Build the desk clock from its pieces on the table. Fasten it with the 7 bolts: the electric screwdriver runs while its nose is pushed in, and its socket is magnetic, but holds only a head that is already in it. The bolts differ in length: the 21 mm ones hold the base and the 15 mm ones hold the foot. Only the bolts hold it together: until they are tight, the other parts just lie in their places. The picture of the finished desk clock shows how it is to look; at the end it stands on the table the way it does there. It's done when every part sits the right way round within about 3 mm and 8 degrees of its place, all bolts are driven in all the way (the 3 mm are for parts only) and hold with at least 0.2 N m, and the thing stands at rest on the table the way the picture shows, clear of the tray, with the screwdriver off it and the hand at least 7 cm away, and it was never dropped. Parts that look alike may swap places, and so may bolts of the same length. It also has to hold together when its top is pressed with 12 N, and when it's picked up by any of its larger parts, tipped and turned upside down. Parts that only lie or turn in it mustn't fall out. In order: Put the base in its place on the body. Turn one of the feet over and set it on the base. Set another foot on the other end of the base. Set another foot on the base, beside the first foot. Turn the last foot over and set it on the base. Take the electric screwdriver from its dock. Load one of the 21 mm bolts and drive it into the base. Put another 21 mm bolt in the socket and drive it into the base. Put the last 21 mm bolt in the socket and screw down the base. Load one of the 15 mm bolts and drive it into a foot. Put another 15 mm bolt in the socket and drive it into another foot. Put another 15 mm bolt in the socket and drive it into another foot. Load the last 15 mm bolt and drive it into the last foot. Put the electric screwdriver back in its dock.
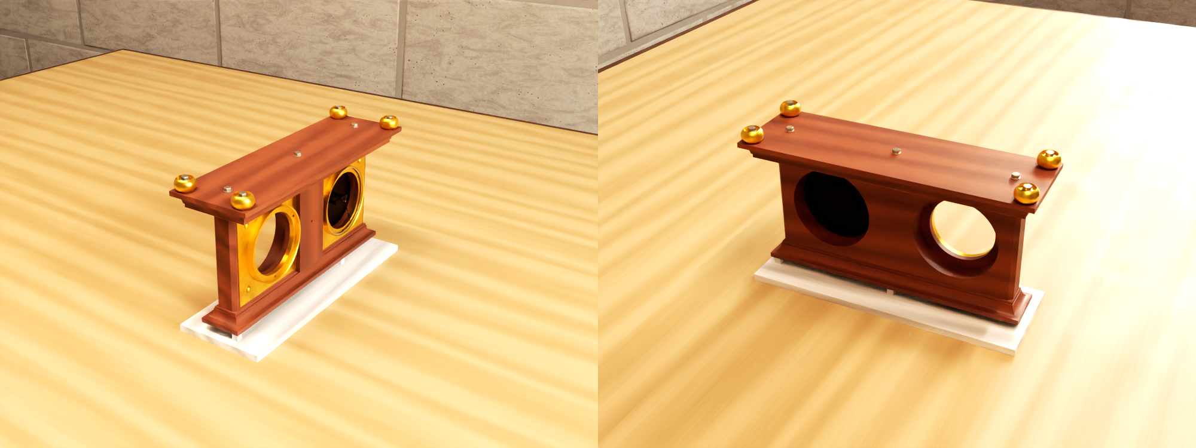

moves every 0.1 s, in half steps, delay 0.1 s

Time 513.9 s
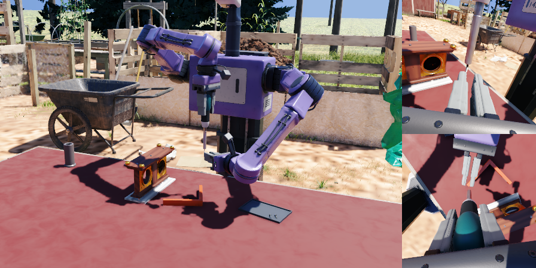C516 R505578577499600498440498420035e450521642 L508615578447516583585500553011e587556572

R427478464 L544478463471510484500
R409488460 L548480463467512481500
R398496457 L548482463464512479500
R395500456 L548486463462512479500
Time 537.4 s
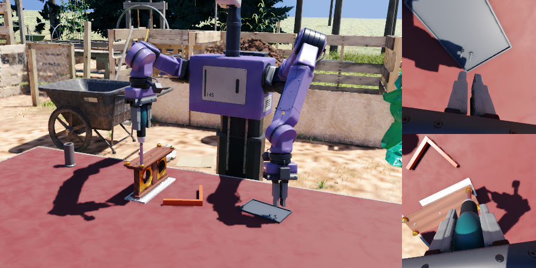C516 R455585554498600498440498420035e446536637 L564641528503597477599500513011e588519583

R500452500 L501538502482496496500
R501460502 L500532504487498498500
R501472502 L499524503
L500516500
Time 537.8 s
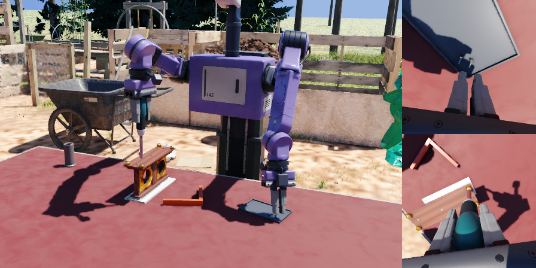C516 R454579554499600498440498420035e448533637 L564648528506595468599500516011e574520583

L502512499
L503508501
R501496502 L501506502
hold
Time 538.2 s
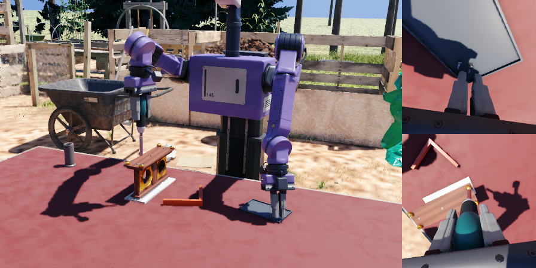C516 R454577553499600499440498420035e449533636 L564651527505594468599500516011e572522583

hold
L500500500498500501495
hold
hold
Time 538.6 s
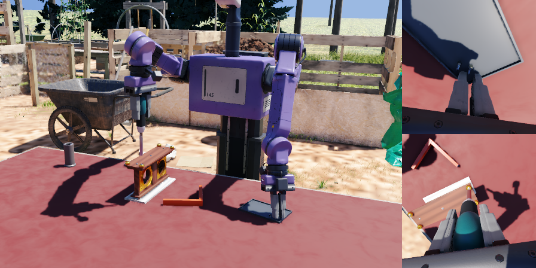C516 R454577553499600498440498420035e449533636 L564651527505594467599500516002e572522583

L499500503
L501500506
L499500512
L500498516
